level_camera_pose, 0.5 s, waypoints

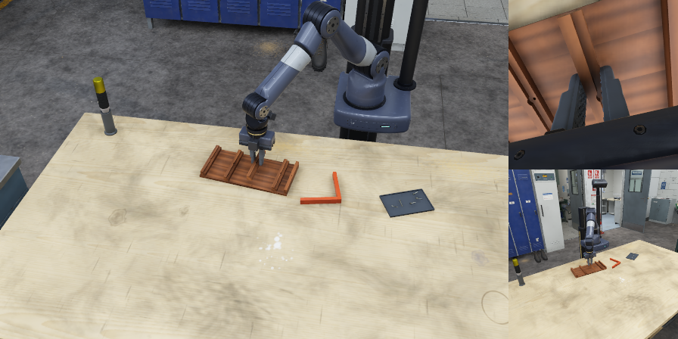R -15 1208 1391, 0 100 0, 95 0 -32, 17. Base. Camera 1256, -1 67 74, 100 2 0
R496802598500600500595500468017 B500500500

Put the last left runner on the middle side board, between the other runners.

R497803598500600500595500468001
